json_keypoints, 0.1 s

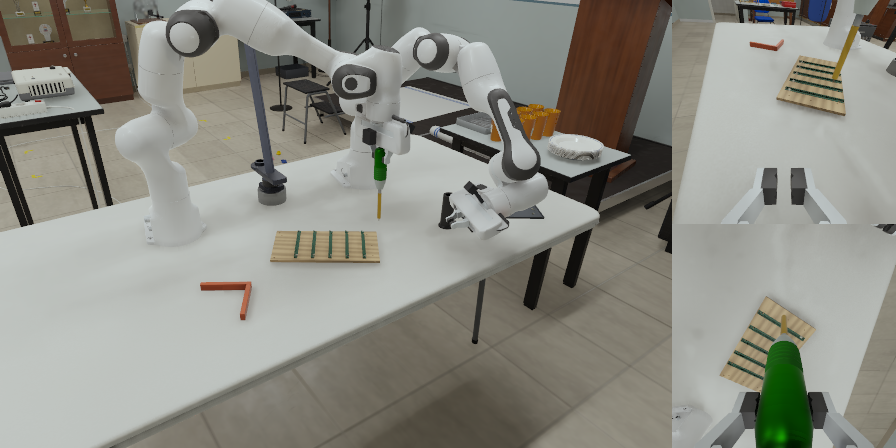R 442 124 284, 1 -2 -100, 100 0 1, 36. L 595 276 102, -33 -90 -30, -94 32 9, 10. Camera 1429 -676 786, -73 48 -49, 55 83 0
{"right": {"points": [440.2, 126.2, 403.6, 413.9, 124.3, 283.2, 469.9, 124.1, 284.0]}, "left": {"points": [634.5, 383.7, 138.0, 581.1, 280.9, 103.3, 609.5, 271.4, 100.7]}}

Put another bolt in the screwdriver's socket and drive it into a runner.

{"right": {"points": [403.4, 116.4, 377.6, 394.2, 113.8, 257.5, 414.6, 113.8, 257.7]}, "left": {"points": [648.1, 429.4, 151.0, 597.1, 333.0, 98.6, 625.7, 324.6, 95.0]}}
